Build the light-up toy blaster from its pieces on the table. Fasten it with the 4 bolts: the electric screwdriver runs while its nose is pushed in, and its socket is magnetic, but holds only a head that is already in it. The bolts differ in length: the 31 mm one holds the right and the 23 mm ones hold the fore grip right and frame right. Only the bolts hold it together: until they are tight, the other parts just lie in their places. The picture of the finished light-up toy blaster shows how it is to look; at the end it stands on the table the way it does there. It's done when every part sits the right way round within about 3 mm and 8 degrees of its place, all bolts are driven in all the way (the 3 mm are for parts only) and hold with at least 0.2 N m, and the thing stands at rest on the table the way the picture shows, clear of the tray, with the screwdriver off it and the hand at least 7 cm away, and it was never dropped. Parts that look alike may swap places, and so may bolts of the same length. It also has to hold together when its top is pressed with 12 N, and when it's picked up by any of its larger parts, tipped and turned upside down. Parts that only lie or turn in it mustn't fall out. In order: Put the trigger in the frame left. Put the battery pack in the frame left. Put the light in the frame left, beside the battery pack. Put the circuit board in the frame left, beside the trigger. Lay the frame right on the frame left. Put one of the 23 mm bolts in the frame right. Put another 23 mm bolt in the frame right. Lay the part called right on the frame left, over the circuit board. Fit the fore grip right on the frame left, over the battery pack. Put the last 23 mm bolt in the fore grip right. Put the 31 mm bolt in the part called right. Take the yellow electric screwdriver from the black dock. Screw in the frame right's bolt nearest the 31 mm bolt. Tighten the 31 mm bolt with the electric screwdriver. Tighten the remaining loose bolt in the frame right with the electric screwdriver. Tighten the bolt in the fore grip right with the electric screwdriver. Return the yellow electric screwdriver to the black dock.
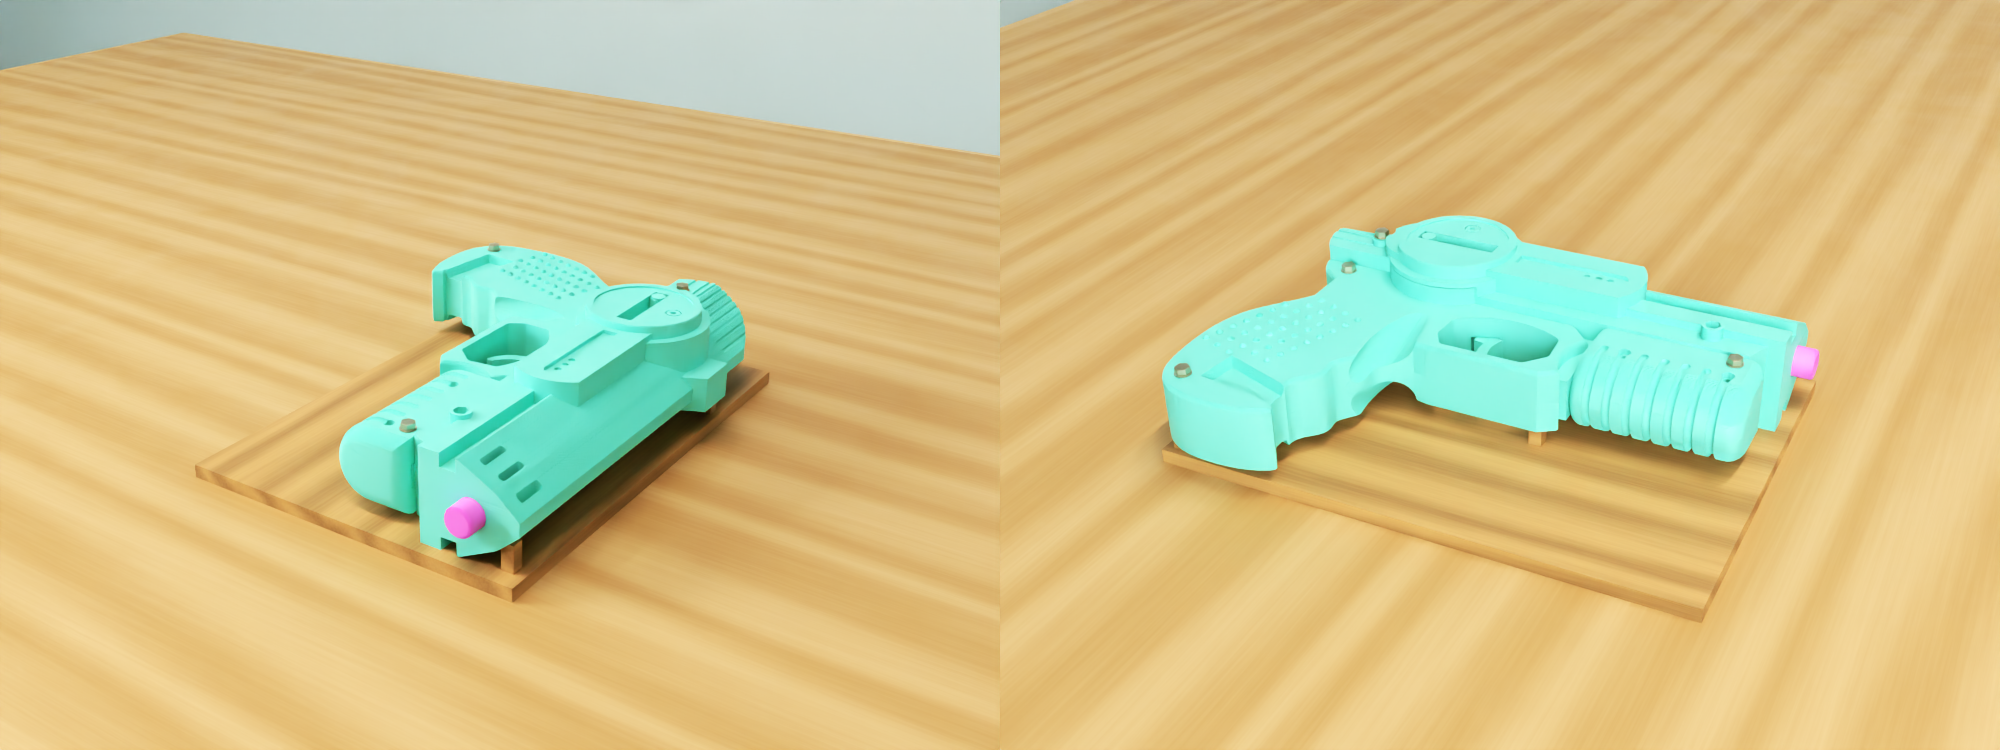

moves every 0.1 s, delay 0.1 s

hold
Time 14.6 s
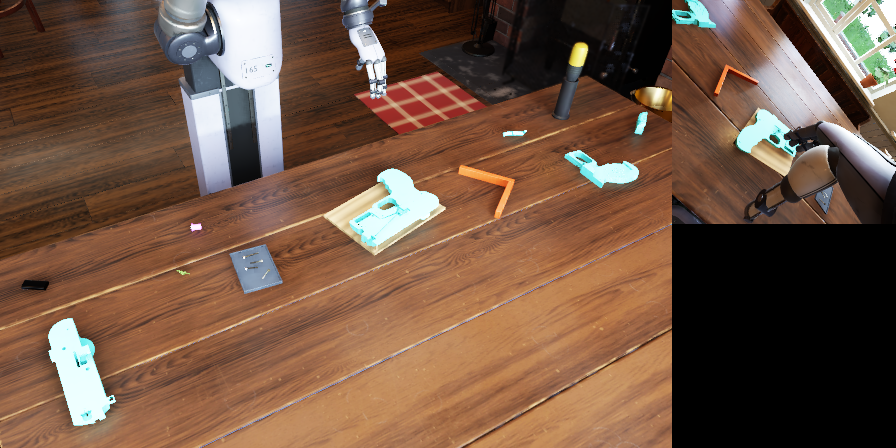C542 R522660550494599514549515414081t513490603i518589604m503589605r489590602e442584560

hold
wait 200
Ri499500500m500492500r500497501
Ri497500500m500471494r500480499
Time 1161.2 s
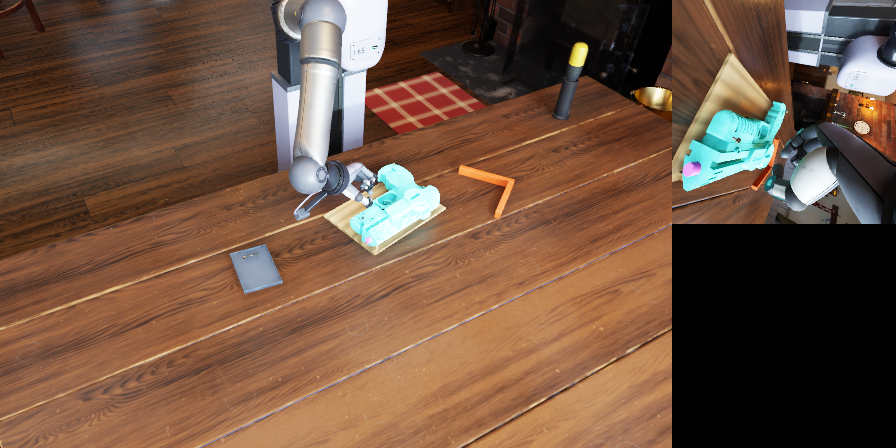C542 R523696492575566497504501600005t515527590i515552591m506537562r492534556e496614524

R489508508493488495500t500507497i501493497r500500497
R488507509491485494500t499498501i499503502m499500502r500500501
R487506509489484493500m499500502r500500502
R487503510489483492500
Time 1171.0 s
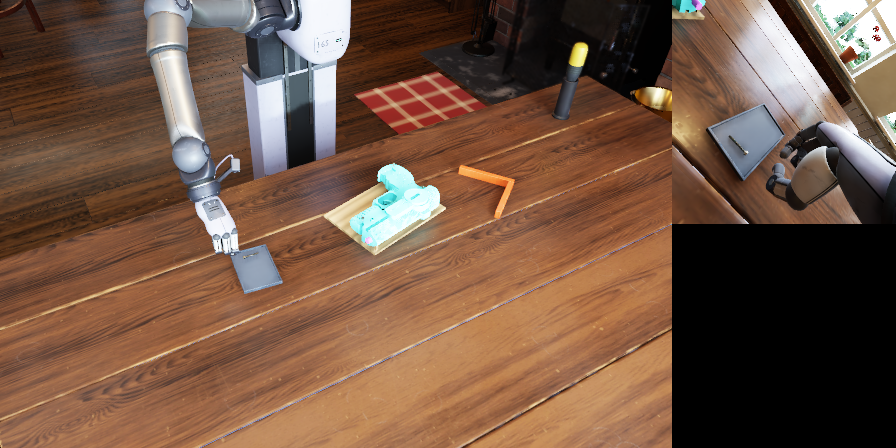C542 R450710467499600498553499415003t514528590i515551592m505537562r492534555e421618542

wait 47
R505502503
R512507506
R518512509
R520515510
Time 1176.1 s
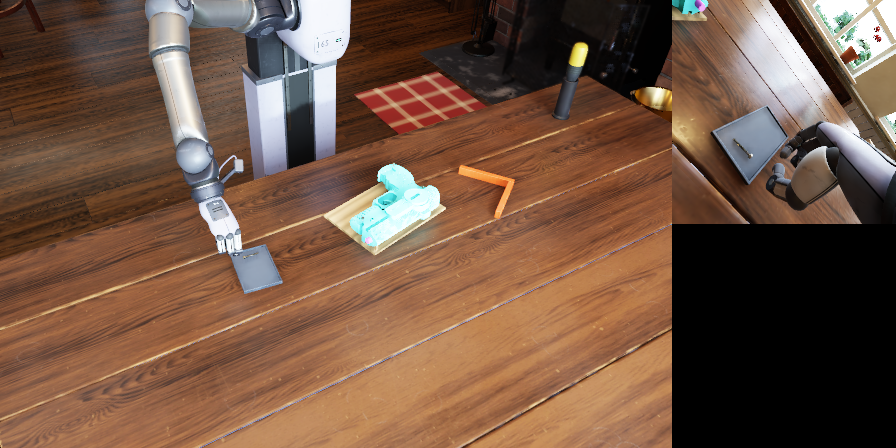C542 R452712468499600498553499415003t514528590i515551592m505537562r492534555e422617541

R518514509
R515513508
R510510505
R506508503
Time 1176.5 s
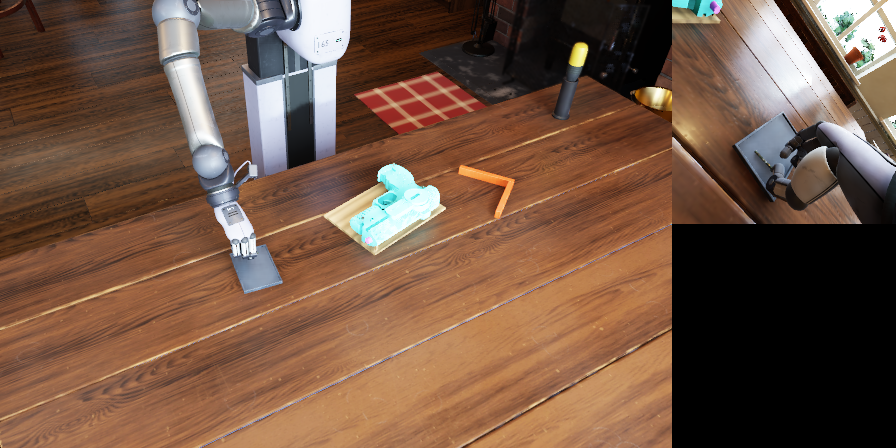C542 R458717471499600498553499415003t514528590i515551592m505537562r492534555e425618539

R502506502
hold
hold
hold
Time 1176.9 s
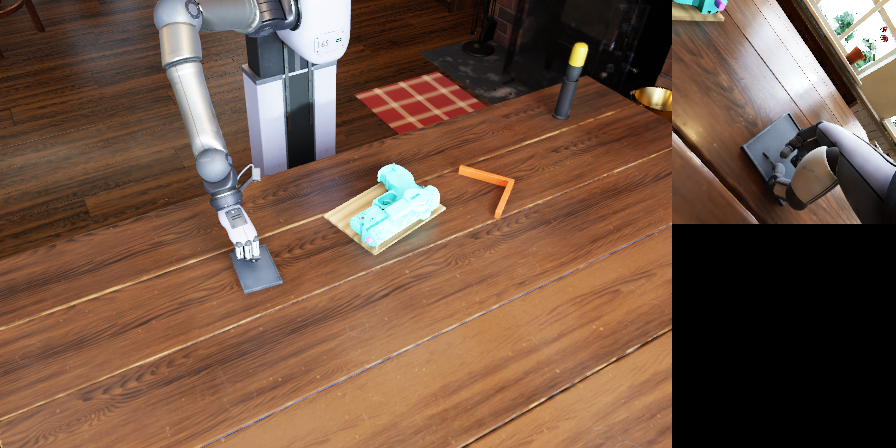C542 R459719472499600498553499415003t514528590i515551592m505537562r492534555e426620538

R501499501
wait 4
R501501500
R501502500
R500502500
R500502501
R500502501
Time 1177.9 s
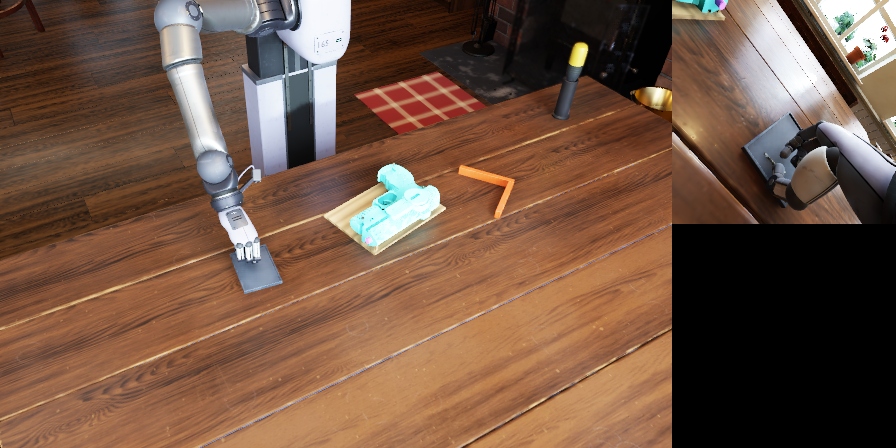C542 R459720471499600498553499415003t514528590i515551592m505537562r492534555e426620538

R500503501
R500503501499500499500
R501503501
R501503501
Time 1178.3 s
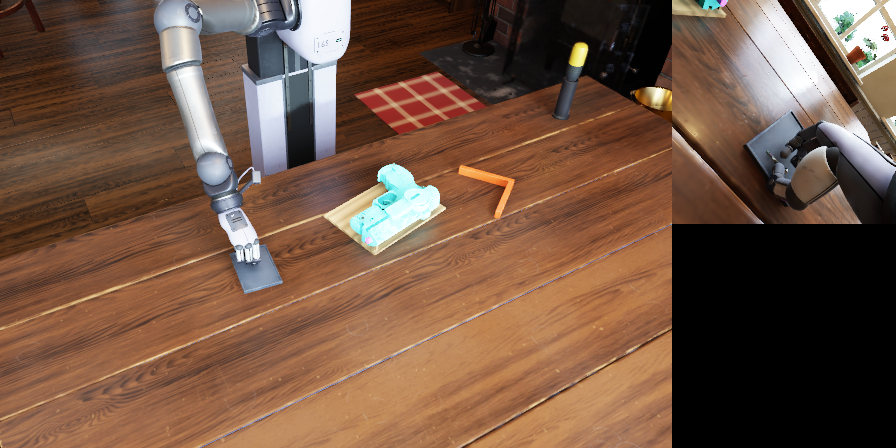C542 R459721471500600498553499415003t514528590i515551592m505537562r492534555e426621538

R500499501
hold
Rt501499501
hold
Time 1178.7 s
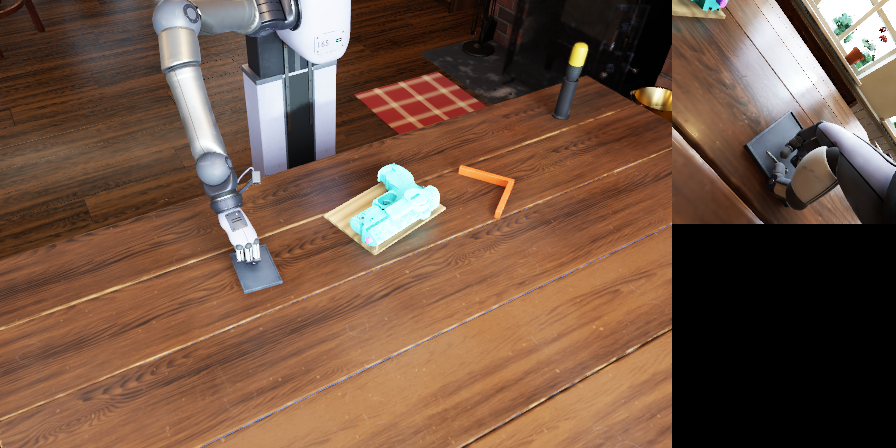C542 R459721471500600498553498415003t514529590i515551592m505537562r492534555e425622538

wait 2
Rt500499501
hold
R501500500
R502500499t500498501
R502500498500500501500
R503500497
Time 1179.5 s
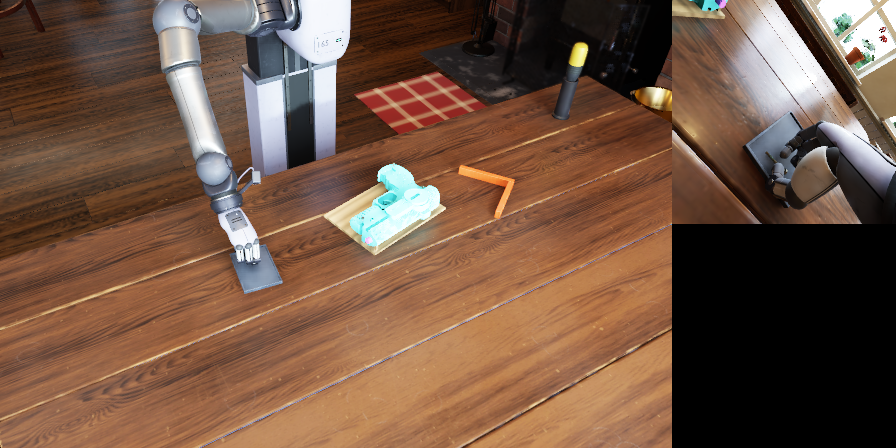C542 R459721471500600498553498415004t515528591i515551592m505537562r492534555e425622538

R503500496
R504500496
R504500496
R504500496t500501500
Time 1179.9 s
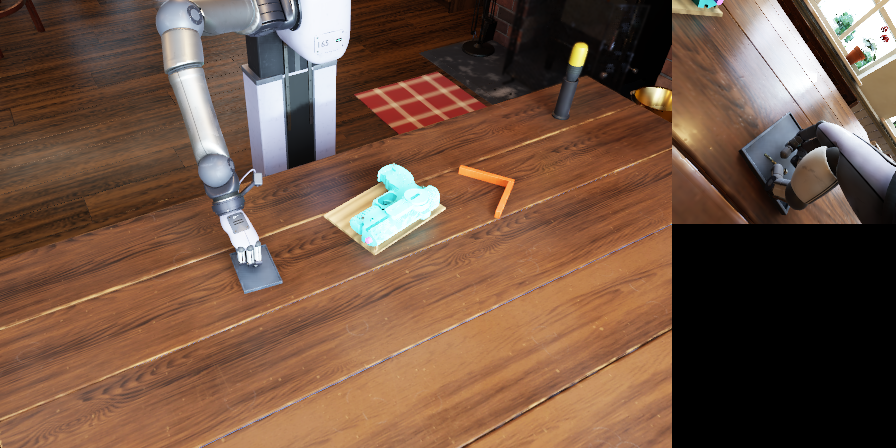C542 R460721470499600498553498415004t515527591i515551592m505537562r492534555e427622537

R504500496500501500500
R503500496
R503500496
R502500497
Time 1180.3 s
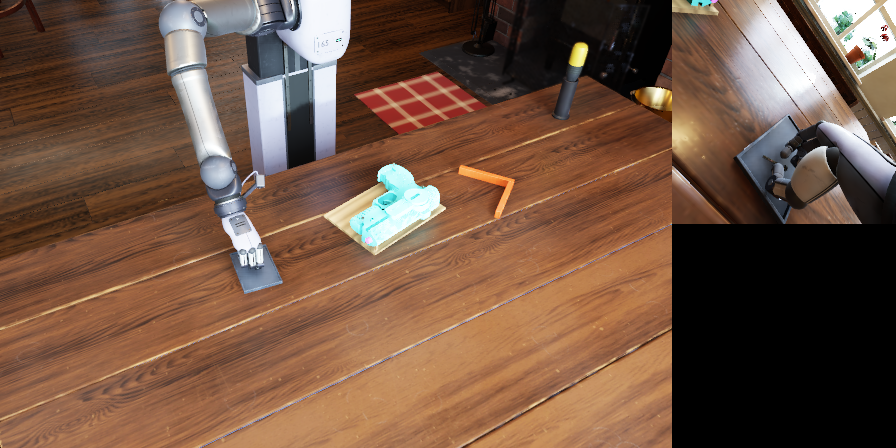C542 R461721468499600498552499415003t515528591i515551591m505537562r492534555e428622536

hold
hold
Rt500500499
hold
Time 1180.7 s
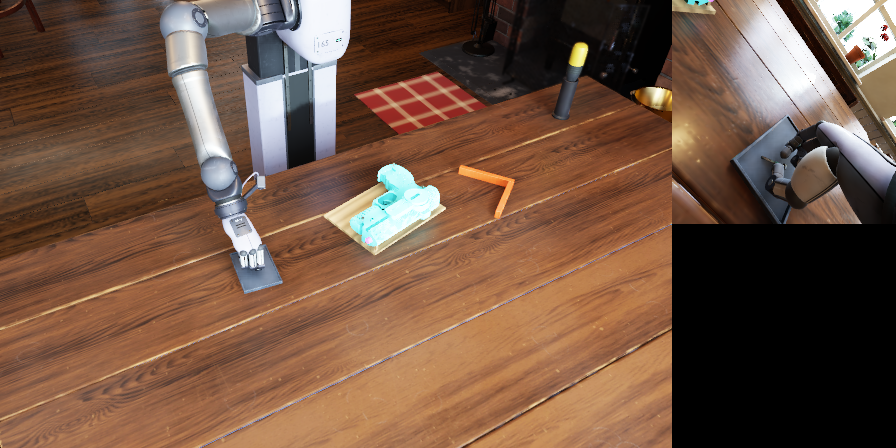C542 R461721467500600498552498415003t515528591i515551591m505537562r492534555e429623535

hold
hold
Rt500500501i500501501
hold
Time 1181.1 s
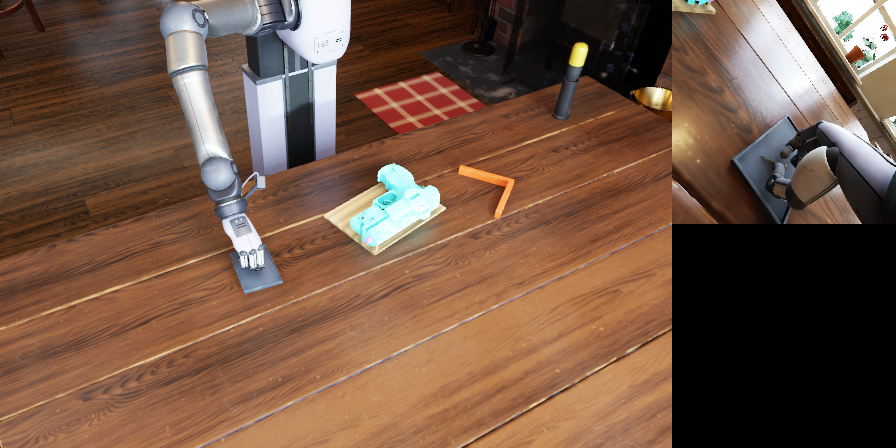C542 R461721467500600498552498415003t515528590i515550591m505537562r492534555e429623535

R500501501
hold
R500502502
hold
R501499500i499501501
hold
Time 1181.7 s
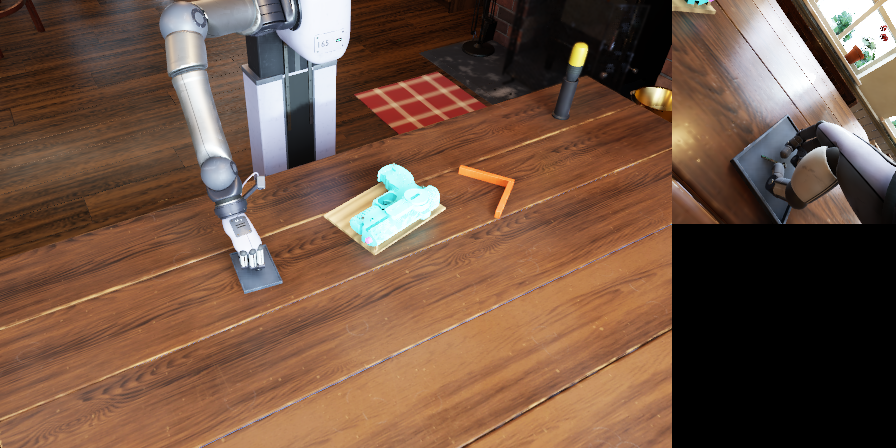C542 R461721467500600498552498415003t515528591i515551591m505537562r492534555e429623535

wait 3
R500500501
hold
hold
Rt500502500i500499501
R501500501t500502499i500498499
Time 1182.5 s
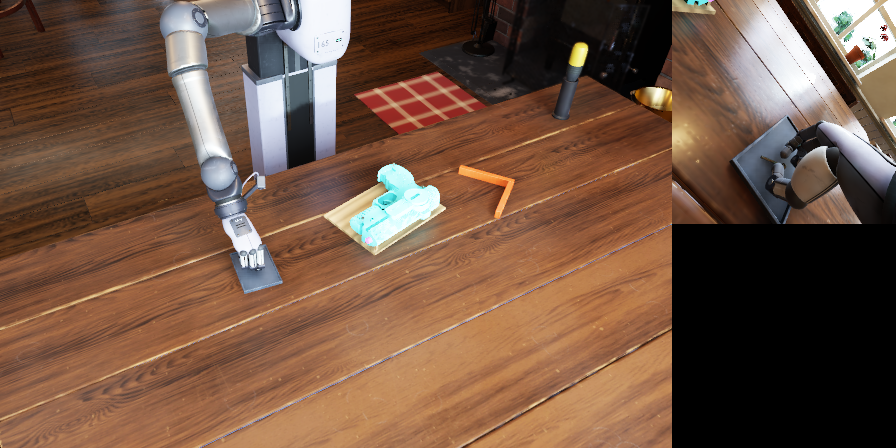C542 R461721467500600498552498415003t515528591i515551592m505537562r492534555e429623535

Rt501504498i501496498m500500498r500500498
Rt501504498i501495498m500500497
Rt500504498r500500497
Rm500500497
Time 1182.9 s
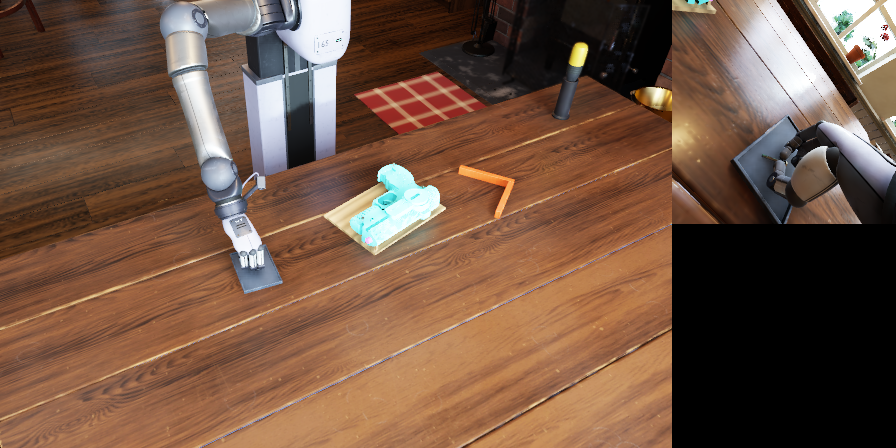C542 R461721467499600498552499415000t515532589i516547590m505537560r492534554e429623535

Rt500502499i500498499r500500498
R500500501t500502500m500500497r500500498
Rr500500498
R500501501t500502500i500498500m500500497r500500498
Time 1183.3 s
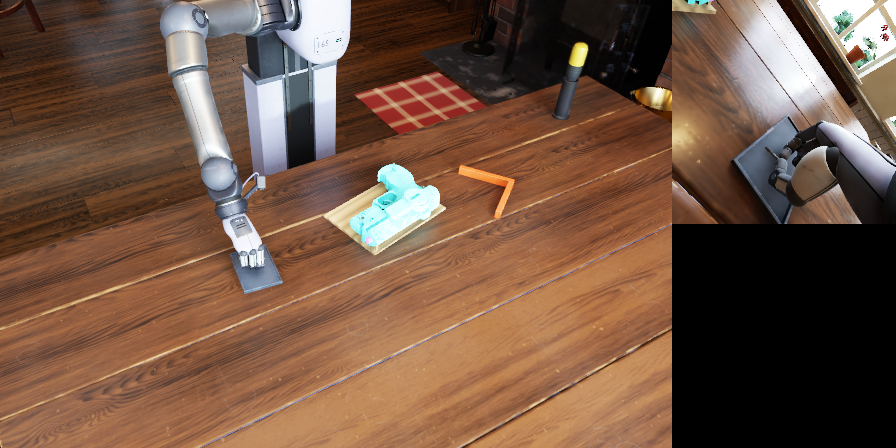C542 R461721467499600498552499415000t515534588i516546590m505537557r492534551e429623535

Rr500500498
Rt500501500m500500498r500501498
Rm500501499
Rt500502500r500501500
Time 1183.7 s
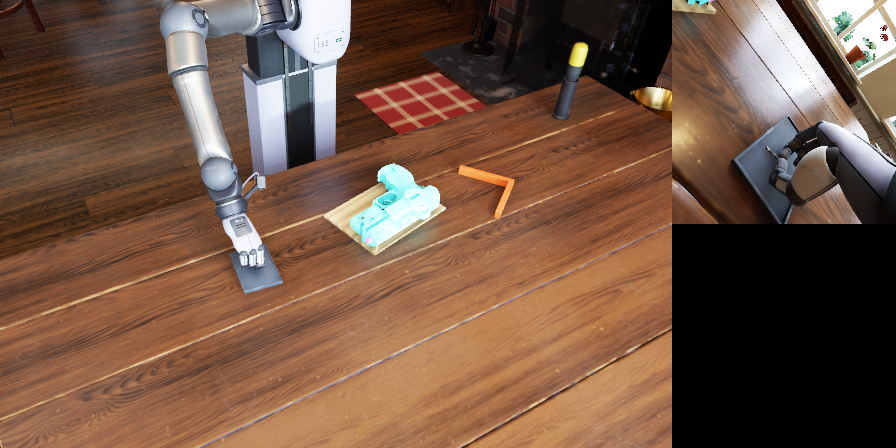C542 R461721467500600498552498415000t515534589i516545590m505537554r492534548e429623535

Rm500500501
hold
hold
hold
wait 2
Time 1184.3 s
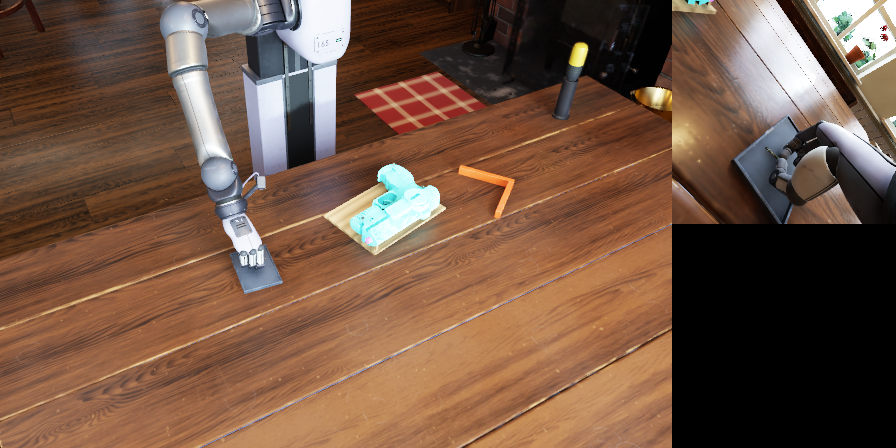C542 R461721467500600498552498415000t515534589i516545591m505537555r492535549e429623535

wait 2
R500500501
hold
R500499501
R501497501i500497499
R501494501
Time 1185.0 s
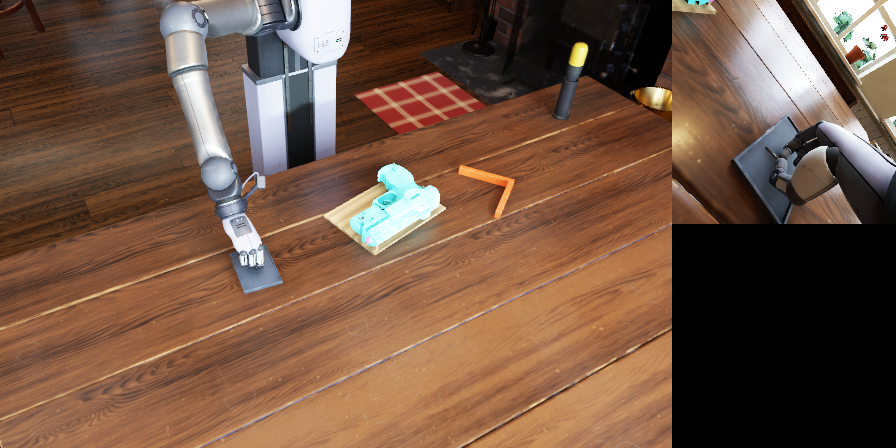C542 R461721468500600498552498415000t515534589i516545591m505537555r492535549e429623535

R501490501
R501487501t501503499i501496498
R500482501t501504498m500501499r500501499
R501477500
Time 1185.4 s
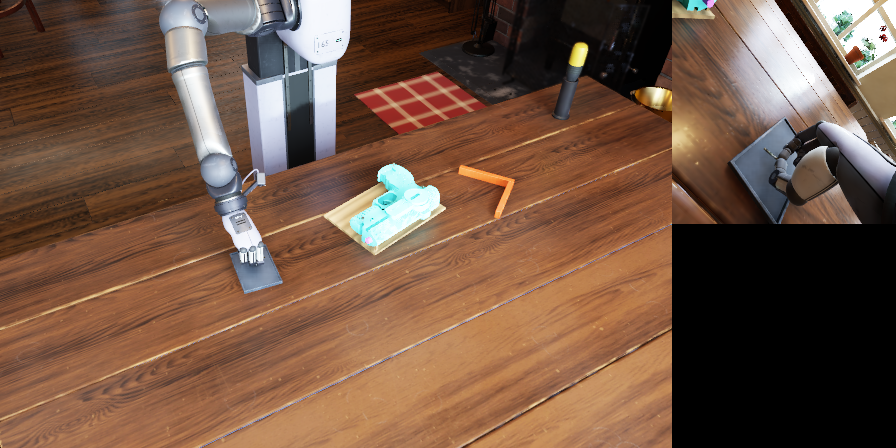C542 R461719468499600498552499415000t515534590i516545591m505537555r492535549e429621536

R501474500t500504498m500501499
R501474500m500500499r500500499
R500479500
R500488501
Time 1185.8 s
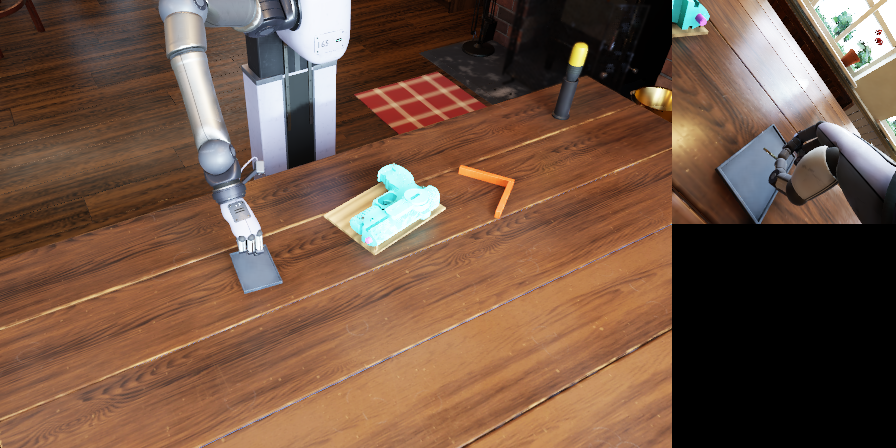C542 R462710467500600498552498415000t515534590i516545591m505538554r492536548e429615538

hold
hold
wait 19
Rt501504498
hold
